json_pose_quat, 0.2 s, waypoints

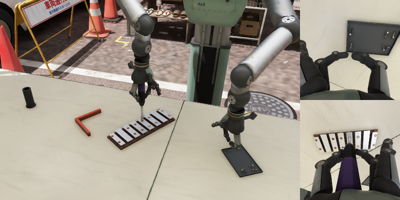R 541 -225 151, -2 -1 -100, -83 55 1, 21, tips 0 -21 144, 23 87 142, 0 17 145, -23 78 145. L 614 161 49, -8 2 -100, 85 52 -6, 6, tips 0 13 129, 23 -102 129, 0 -11 131, -23 -103 129. Base. Camera 1503 81 808, -80 -23 -56, -28 96 1
{"right": {"position": [0.541, -0.225, 0.151], "rotation": [0.011, 0.473, -0.881, -0.003], "gripper": 0.021, "thumb": [0.000, -0.021, 0.144], "index": [0.023, 0.087, 0.142], "middle": [0.000, 0.017, 0.145], "ring": [-0.023, 0.078, 0.145]}, "left": {"position": [0.614, 0.161, 0.049], "rotation": [0.039, -0.492, -0.870, 0.010], "gripper": 0.006, "thumb": [0.000, 0.013, 0.129], "index": [0.023, -0.102, 0.129], "middle": [0.000, -0.011, 0.131], "ring": [-0.023, -0.103, 0.129]}, "base": [0.000, 0.000, 0.000]}

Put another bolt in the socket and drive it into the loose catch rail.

{"right": {"position": [0.540, -0.226, 0.146], "rotation": [0.012, 0.473, -0.881, -0.003], "gripper": 0.007, "thumb": [0.000, 0.002, 0.133], "index": [0.023, 0.089, 0.140], "middle": [0.000, -0.017, 0.125]}, "left": {"position": [0.614, 0.161, 0.048], "gripper": 0.007, "index": [0.023, -0.102, 0.130]}}
